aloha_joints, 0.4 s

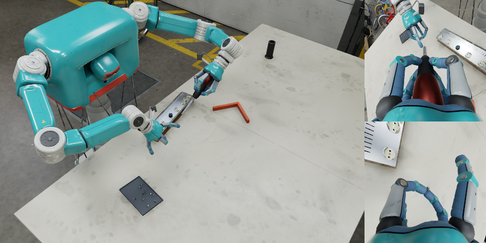R joints 66 41 -69 106 -113 55 -83, 463 -29 79, 22 51 -83, 94 -33 4, 0, tips 0 -6 109, 76 0 122, 0 5 109, -76 0 122. L joints 59 52 -37 86 -62 82 -140, 489 161 224, -16 -76 -63, -98 9 15, 22, tips 0 18 120, 18 0 120, 0 -17 119, -18 0 120. Torso joints 395. Base. Camera 1098 -713 1091, -45 56 -70, 78 63 0
[1.029, 0.902, -0.651, 1.504, -1.090, 1.435, -2.439, 0.17, 0.000, 0.018, 0.120, 0.018, 0.000, 0.120, 0.000, -0.017, 0.119, -0.018, 0.000, 0.120, 1.152, 0.722, -1.208, 1.853, -1.974, 0.957, -1.454, 0.00, 0.000, -0.006, 0.109, 0.076, 0.000, 0.122, 0.000, 0.005, 0.109, -0.076, 0.000, 0.122, 0.395, 0.000, 0.000, 0.000]

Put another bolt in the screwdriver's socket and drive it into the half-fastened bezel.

[1.010, 0.872, -0.672, 1.524, -1.123, 1.394, -2.431, 0.06, 0.000, -0.001, 0.108, -0.009, 0.005, 0.102, 0.001, 0.006, 0.104, 0.008, 0.005, 0.103, 1.121, 0.668, -1.188, 1.854, -2.058, 0.930, -1.320, 0.00, 0.000, 0.000, 0.105, 0.076, 0.000, 0.122, 0.000, -0.006, 0.100, -0.076, 0.000, 0.121, 0.395, 0.000, 0.000, 0.000]
